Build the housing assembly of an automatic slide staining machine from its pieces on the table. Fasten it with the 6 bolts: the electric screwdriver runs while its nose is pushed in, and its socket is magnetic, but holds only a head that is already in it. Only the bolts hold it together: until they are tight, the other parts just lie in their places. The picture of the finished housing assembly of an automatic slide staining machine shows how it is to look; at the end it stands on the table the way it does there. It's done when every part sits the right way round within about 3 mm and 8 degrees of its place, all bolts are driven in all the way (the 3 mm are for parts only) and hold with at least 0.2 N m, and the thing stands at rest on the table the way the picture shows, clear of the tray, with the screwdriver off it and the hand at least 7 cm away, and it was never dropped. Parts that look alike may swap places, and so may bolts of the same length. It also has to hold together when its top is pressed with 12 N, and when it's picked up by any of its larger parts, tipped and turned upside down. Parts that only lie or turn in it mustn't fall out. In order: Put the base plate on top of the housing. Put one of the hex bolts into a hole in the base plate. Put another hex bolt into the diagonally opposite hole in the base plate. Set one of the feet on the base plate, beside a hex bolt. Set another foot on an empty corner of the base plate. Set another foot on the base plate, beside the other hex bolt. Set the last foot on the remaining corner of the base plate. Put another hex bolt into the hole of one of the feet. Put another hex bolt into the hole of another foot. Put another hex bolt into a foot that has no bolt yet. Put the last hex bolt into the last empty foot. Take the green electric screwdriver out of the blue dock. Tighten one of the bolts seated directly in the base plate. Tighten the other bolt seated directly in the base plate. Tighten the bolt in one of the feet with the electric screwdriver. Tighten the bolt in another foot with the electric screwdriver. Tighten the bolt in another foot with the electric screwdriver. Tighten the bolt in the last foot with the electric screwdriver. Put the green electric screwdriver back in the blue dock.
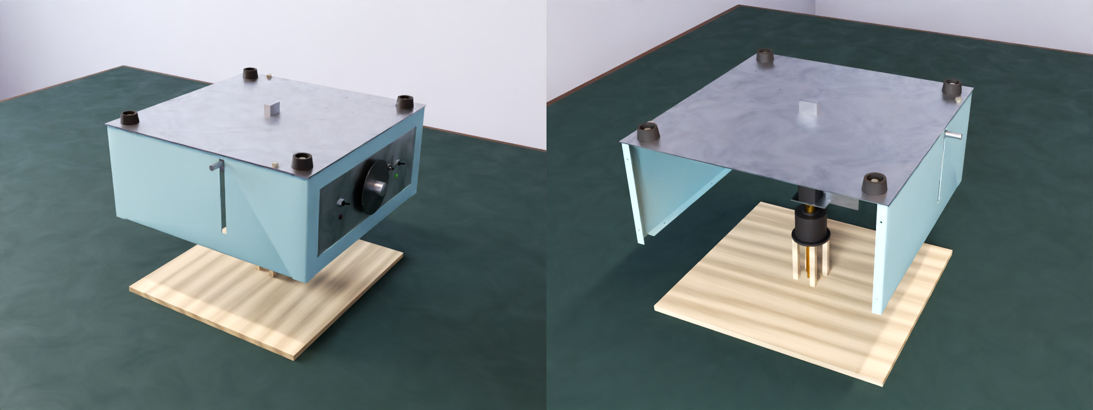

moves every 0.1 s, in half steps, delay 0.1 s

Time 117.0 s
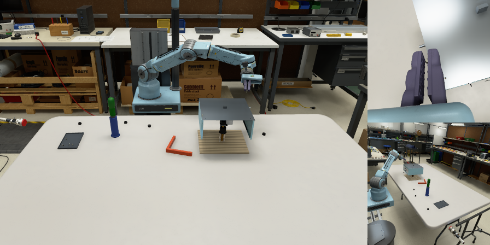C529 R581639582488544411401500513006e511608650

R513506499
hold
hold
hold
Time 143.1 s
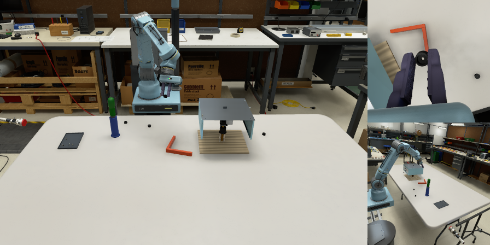C529 R479636557489582444402500518017e442570651

R595500462500476500500
R595502462500476500500
R593504463500476500500
R593510464498474501500
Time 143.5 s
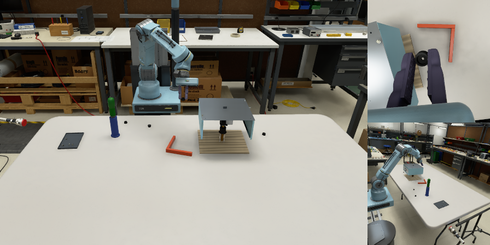C529 R500636548499582443400500500017e450579640

R595516464497474499500
R592522465499476498500e541560450
R584526468500478500500
R573528472500480500500
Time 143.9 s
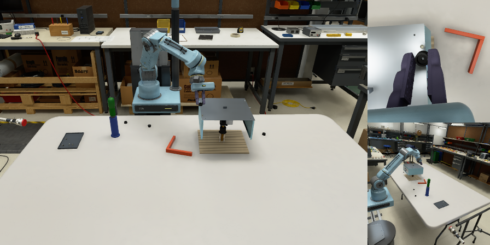C529 R520641541510582444402500482017e460592630

R556522479499484498500
R531514486497490499500
R513506495
hold
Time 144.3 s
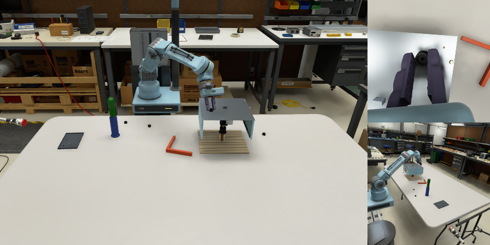C529 R528644538515582444403500474017e465598626

hold
hold
R500500500
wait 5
R499502498
R489506494
R475512486502500499500
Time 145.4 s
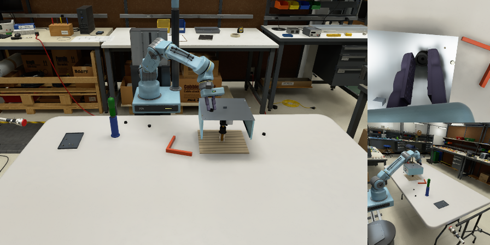C529 R528645537515582444403500474017e465598626

R468518484
R471524485
R479524491
R492520497
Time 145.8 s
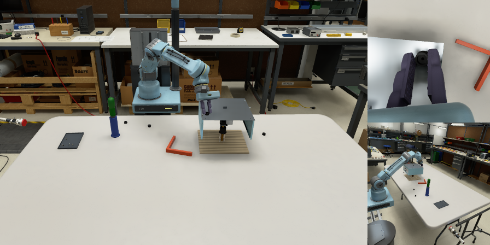C529 R521649534515582445403500474017e460599624

R498512501
hold
hold
hold
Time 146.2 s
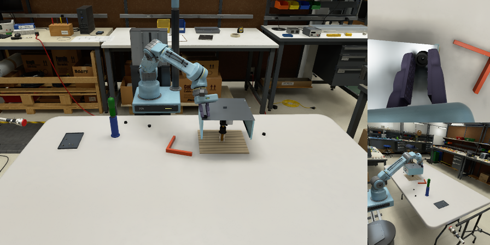C529 R521651534515582445403500474017e460599624

hold
R500502500
R500506500
R500510500
R500510500
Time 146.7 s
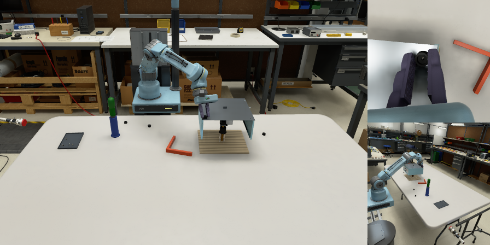C529 R521652534515582445403500474017e460600623

hold
R500500500
hold
hold
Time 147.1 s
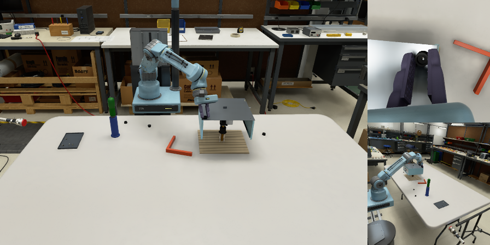C529 R521652534515582445403500474017e460600623

hold
hold
hold
hold
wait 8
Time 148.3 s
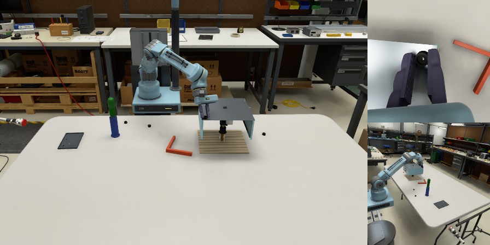C529 R521652534515582445403500474017e460600623

hold
hold
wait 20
R500500500500500500515
R500500500500500500503
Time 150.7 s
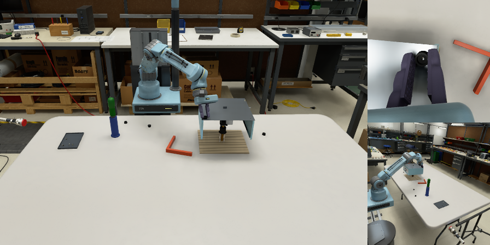C529 R521652534515582445403500474018e460600623

R500498500
R500486500500500500492
R494474502501502502506
R477468513503508501500
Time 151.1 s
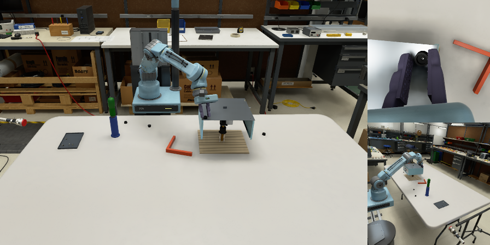C529 R520650534515582445403500475025e460599624

R459470526504514500500
R435478542509522501500
R420492554511528502500
R416498555511530502505
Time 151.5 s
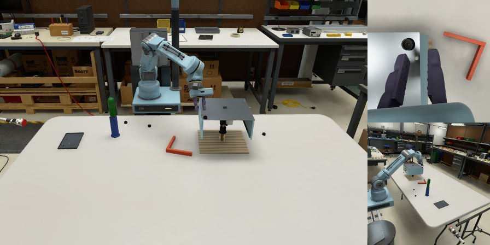C529 R509645541507585447401500487025e453588631

R417498557511530500500
R416498560513532499500
R418498559513530499500
R418500559513530499500
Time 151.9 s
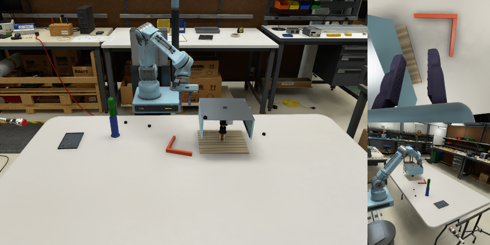C529 R491644554496589454401500510030e445577642

R416498560513532499500
R421498558512532498503
R421500556511530496500
R420500554511530496500
